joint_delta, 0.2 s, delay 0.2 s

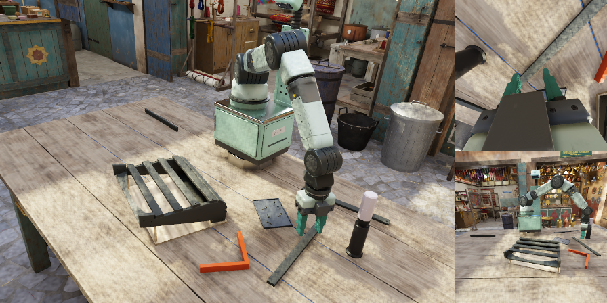R joints -55 62 11 81 -15 38 12, 266 470 67, 0 1 -100, 87 -50 0, 48. Camera 998 838 713, -63 -62 -47, -71 70 5

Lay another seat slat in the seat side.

R421476412566625446811500
